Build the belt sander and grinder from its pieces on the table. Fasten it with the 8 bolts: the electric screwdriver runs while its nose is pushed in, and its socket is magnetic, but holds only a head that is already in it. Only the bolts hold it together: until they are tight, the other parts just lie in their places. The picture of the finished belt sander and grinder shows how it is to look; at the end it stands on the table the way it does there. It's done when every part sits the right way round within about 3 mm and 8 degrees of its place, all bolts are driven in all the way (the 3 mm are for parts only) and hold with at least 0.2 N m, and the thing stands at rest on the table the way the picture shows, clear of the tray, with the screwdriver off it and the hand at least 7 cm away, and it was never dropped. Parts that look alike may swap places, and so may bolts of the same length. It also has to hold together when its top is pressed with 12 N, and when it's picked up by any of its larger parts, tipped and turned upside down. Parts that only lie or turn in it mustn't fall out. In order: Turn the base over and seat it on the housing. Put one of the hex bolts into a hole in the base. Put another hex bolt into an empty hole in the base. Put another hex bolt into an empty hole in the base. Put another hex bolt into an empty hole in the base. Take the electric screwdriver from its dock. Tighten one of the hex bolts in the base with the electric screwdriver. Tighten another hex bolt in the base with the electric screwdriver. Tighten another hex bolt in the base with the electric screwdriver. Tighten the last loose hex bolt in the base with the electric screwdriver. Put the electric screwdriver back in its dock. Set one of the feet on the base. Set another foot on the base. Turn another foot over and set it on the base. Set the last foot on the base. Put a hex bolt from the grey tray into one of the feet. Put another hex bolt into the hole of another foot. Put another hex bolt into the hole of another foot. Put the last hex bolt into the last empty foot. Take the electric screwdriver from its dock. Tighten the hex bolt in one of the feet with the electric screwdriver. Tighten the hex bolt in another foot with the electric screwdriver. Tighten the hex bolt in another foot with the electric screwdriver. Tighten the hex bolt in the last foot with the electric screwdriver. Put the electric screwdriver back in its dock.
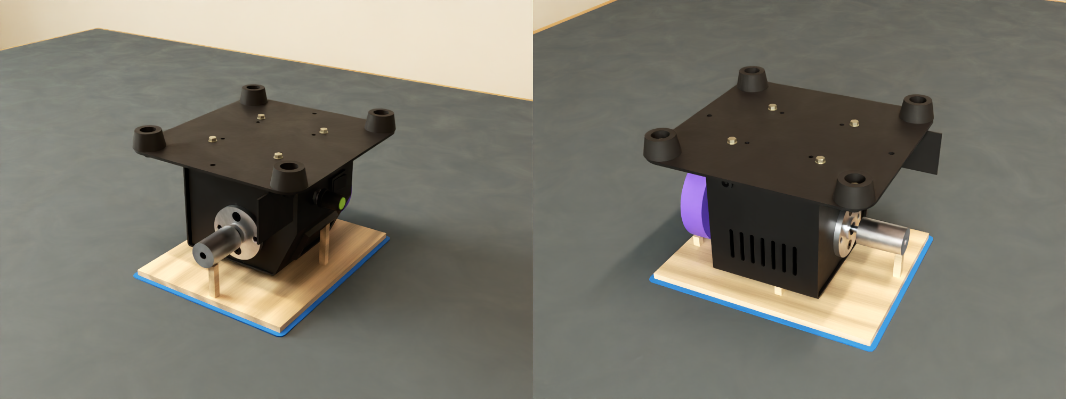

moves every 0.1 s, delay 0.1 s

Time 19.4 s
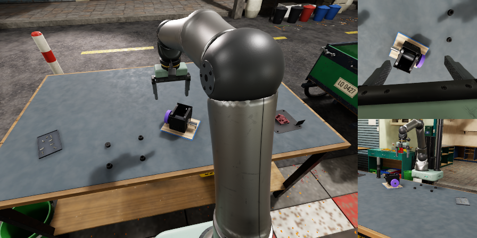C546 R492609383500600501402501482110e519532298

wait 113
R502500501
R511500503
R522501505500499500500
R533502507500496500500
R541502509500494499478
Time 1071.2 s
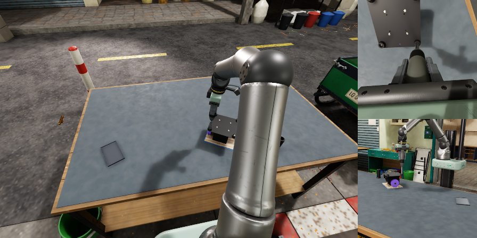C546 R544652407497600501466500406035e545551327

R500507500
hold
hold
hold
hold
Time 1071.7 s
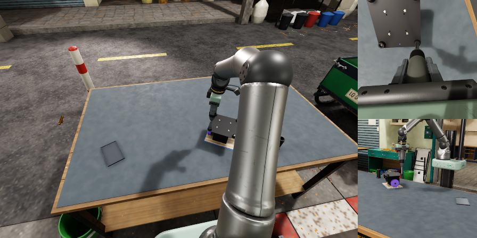C546 R544652407497600501466500406035e545551328

hold
hold
hold
hold
hold
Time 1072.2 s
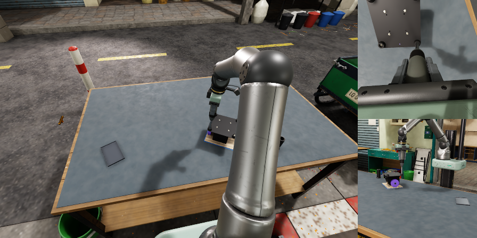C546 R544652407497600501466500406035e545551328

R500507499
hold
hold
hold
hold
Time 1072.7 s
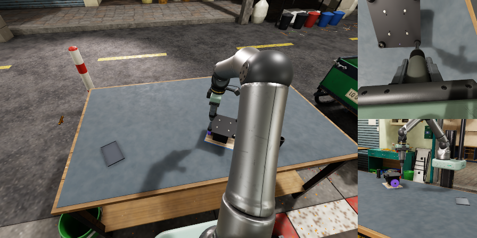C546 R544652407497600501466500406035e545551328

hold
hold
hold
hold
R500507500
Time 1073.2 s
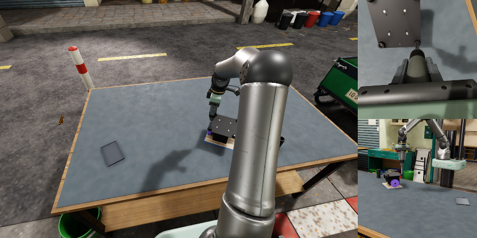C546 R544653407497600501466500406035e545551328

hold
hold
hold
hold
hold
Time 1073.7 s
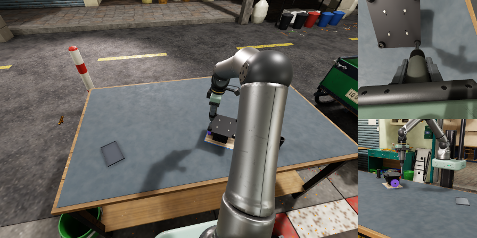C546 R544653407497600501466500406035e545551328

hold
hold
hold
hold
hold
